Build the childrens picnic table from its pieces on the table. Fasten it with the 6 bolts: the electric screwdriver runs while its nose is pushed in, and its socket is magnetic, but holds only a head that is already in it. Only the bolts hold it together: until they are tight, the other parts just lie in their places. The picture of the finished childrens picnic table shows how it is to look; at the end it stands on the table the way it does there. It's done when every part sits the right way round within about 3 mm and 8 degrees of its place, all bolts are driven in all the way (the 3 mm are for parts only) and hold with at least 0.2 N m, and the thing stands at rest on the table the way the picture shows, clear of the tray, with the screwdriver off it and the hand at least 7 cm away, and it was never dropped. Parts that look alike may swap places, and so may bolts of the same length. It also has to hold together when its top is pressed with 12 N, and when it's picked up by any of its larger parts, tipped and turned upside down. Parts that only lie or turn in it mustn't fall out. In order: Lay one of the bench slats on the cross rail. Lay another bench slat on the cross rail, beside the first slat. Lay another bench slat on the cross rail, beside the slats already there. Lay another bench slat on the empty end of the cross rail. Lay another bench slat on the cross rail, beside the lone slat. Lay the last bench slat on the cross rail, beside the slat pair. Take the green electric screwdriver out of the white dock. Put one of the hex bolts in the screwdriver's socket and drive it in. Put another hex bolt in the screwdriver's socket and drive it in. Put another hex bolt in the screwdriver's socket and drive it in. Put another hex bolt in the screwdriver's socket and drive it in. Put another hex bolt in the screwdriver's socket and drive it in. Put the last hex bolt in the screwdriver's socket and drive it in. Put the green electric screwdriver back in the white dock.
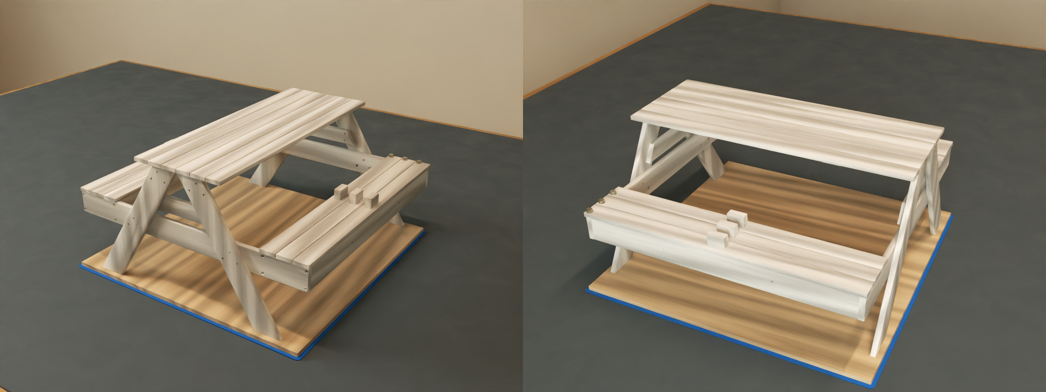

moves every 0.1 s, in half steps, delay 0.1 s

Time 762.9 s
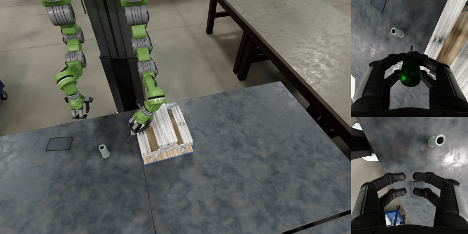C551 R374728433499600500501500400013t518486631i518514630m482515631r482486631e356689505 L452722405455589496575541552007t523511642i518487643m482495640r482510642e462686480

L525488474488532469500e488480469
L525490474490532470500
L525490474493534470500
L528490473493536470500
L528494473495536474500
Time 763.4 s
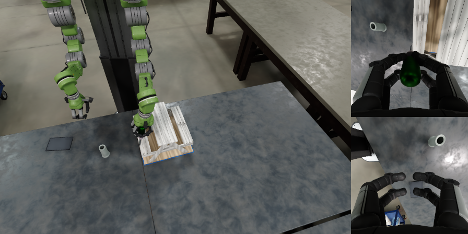C551 R374728433499600500501500400013t518486631i518514630m482515631r482486631e356689505 L460720398480598497595520524007t523511642i518487643m482495640r482510642e459683473

L526498475497532478500
L523508480496520485500
L517514488498510493500
L508510496
L502500501498500499500
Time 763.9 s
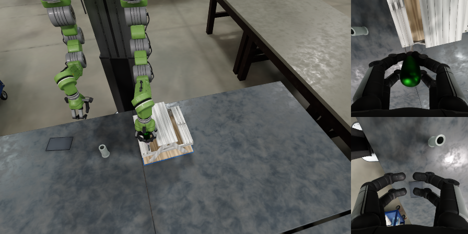C551 R374728433499600500501500400013t518486631i518514630m482515631r482486631e356689505 L466722391495600497600505501007t523511642i518487643m482495640r482510642e459682467

L500496503
hold
hold
hold
hold
hold
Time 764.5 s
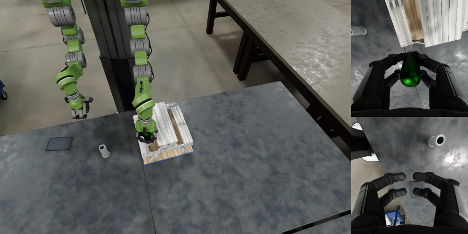C551 R374728433499600500501500400013t518486631i518514630m482515631r482486631e356689505 L467723391496600497600504501007t523511642i518487643m482495640r482510642e459682467

hold
hold
hold
hold
hold
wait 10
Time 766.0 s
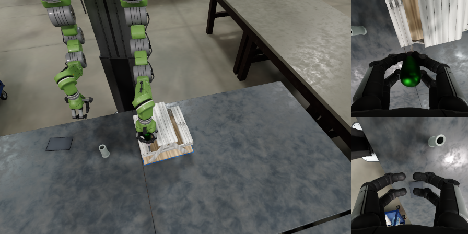C551 R374728433499600500501500400013t518486631i518514630m482515631r482486631e356689505 L467723391496600497600504501007t523511642i518487643m482495640r482510642e459682467

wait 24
L498498506
L498502509
L498504509
L498506509
L498508509
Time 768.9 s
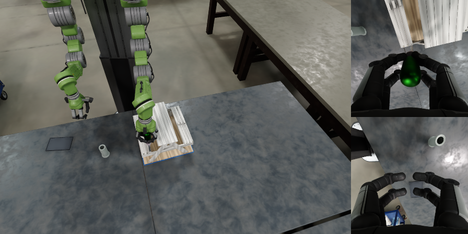C551 R374728433499600500501500400013t518486631i518514630m482515631r482486631e356689505 L467723392496600497600504501007t523511642i518487643m482495640r482510642e459683468

L498508506
L499504504
hold
hold
hold
